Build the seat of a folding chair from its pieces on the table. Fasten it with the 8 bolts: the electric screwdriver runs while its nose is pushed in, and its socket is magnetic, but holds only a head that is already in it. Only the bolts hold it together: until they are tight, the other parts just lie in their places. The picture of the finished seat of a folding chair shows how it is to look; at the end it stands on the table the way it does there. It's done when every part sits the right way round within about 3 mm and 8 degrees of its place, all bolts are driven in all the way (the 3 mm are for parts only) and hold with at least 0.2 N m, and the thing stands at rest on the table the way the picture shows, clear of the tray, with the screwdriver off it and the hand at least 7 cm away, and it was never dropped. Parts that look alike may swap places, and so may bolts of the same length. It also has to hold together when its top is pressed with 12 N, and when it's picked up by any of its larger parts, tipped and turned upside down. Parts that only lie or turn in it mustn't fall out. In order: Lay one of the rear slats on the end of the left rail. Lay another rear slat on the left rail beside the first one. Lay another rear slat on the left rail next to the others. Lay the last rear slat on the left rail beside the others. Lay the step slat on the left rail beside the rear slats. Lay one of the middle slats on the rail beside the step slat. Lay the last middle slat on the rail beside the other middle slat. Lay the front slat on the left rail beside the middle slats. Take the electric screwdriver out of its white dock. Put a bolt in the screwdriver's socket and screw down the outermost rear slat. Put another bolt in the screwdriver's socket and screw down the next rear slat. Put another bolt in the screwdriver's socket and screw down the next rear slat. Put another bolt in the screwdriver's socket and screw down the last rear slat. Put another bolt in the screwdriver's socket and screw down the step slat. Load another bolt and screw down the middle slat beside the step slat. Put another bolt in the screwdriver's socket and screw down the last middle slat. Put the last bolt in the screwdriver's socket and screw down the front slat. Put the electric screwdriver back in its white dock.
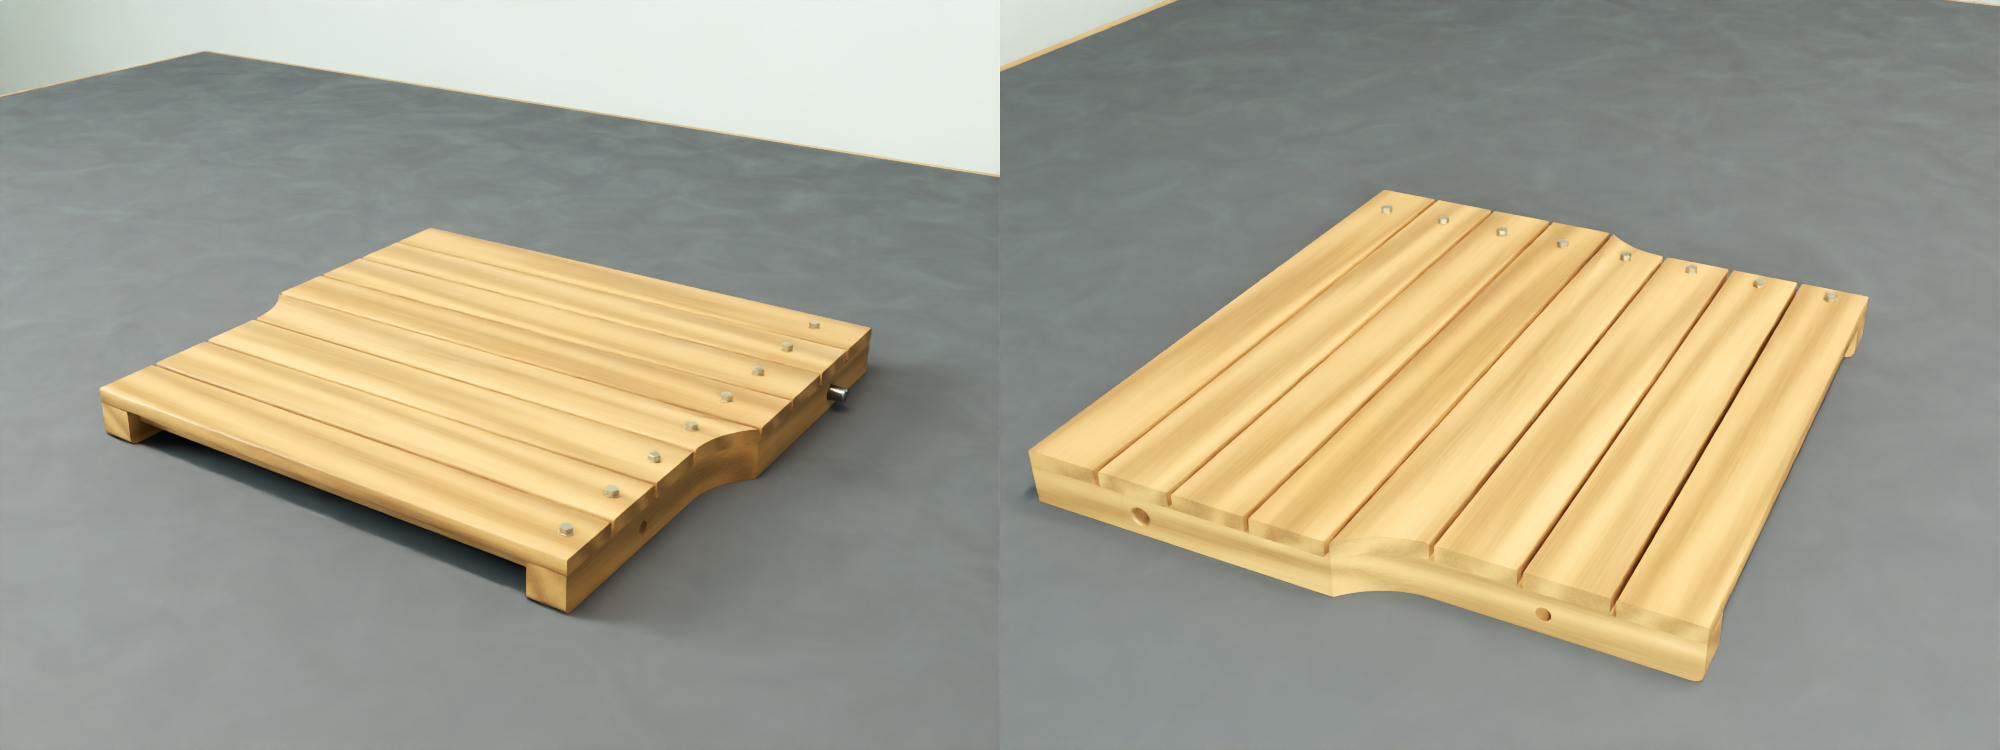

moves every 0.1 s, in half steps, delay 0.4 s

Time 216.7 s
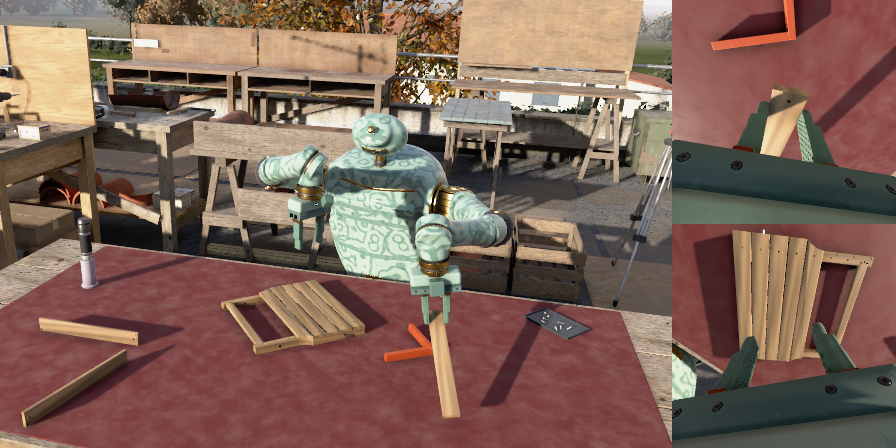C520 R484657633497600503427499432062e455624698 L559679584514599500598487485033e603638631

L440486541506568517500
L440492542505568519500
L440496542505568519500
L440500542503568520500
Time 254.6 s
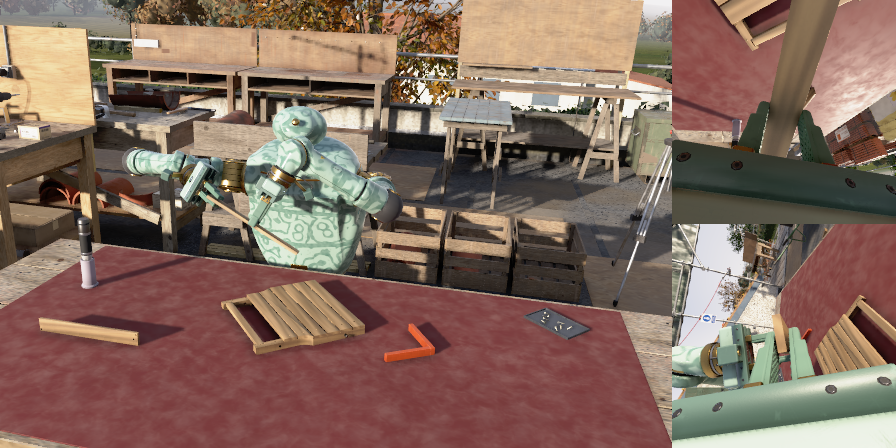C520 R424636646564525427454588490032e344631742 L450647643447583483492474404034e537636662

R490494513
R479490524 L501500503
R469490533 L502504501499502497500
R456488540 L501516498497508492500
R441486545 L502532494497516486500
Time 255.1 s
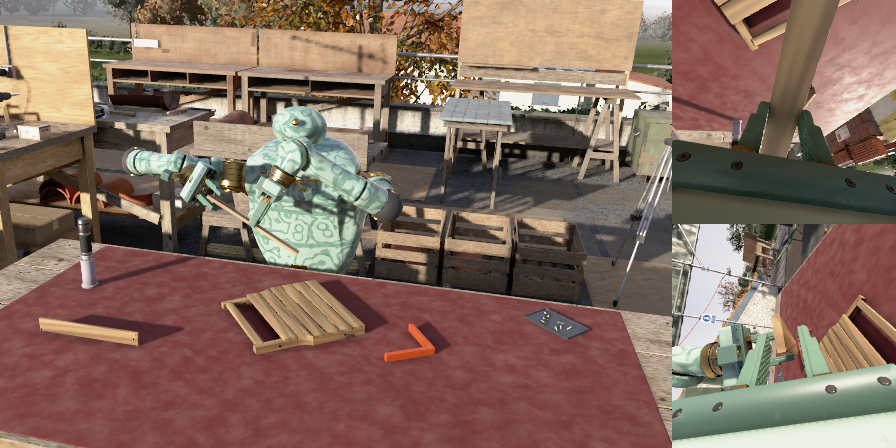C520 R424636647564525427454588490032e343631744 L450647643446583483492474404034e537636662

R430488550 L504556489497526475500
R425488552 L504576484496536468500
R432488546 L506588481495542464500
R445490536 L509594478497546460500
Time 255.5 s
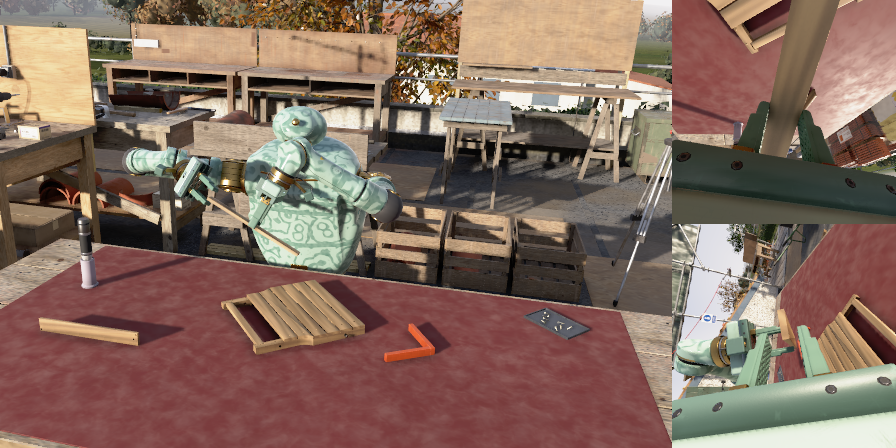C520 R415633654563525427454588490032e340635756 L450650642449585484486473405034e536637662

R464494524 L510596476501548461500
R479496515 L507598477504548463500
R491496507 L508596475506548464500
L506590474507546466500
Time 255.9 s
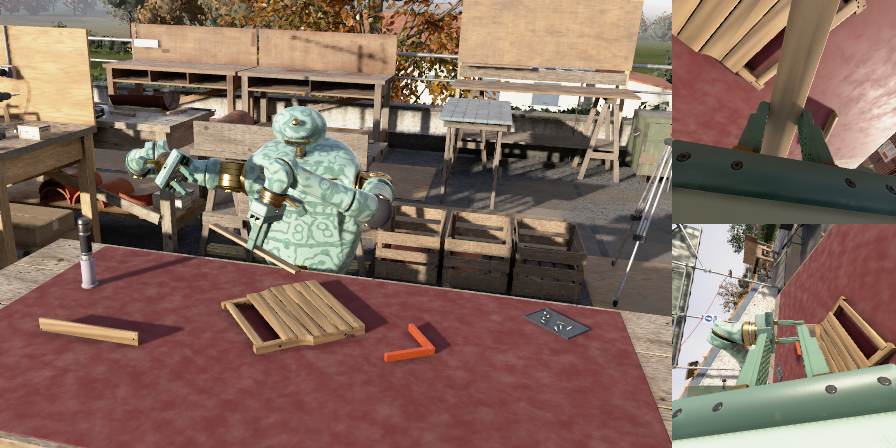C520 R399631665563525427454588490032e338641770 L453670637472596495449481416034e526642662

L504578480507538473500
L503568488506528479500
L501552492503518486500
L501540496500508494500
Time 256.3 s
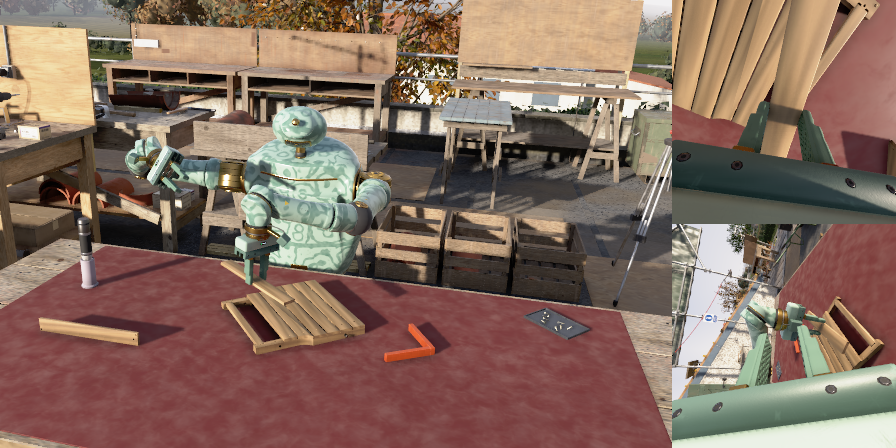C520 R396631667563525427453588490032e338642772 L454688632496600506422500437034e510649665

L501524498
L501514498500500500500
L500506500
hold
